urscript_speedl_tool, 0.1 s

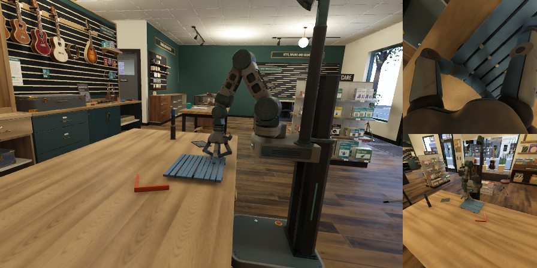R 97 384 1113, -2 99 -12, -98 0 18, 13, tips 0 -16 127, 122 0 140, 0 16 127, -122 0 140. Base. Camera 398, 1 21 98, 100 -4 0

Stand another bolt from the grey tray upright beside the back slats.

speedl(in_tool([0.003, 0.000, -0.014, 0.00, 0.00, 0.00]), a=5)
rq_move(234)
set_thumb([0.000, 0.000, 0.000])
set_index([0.013, 0.000, -0.011])
set_middle([0.000, 0.000, 0.000])
set_ring([0.000, 0.000, 0.000])
set_base([0.000, 0.000, 0.00])
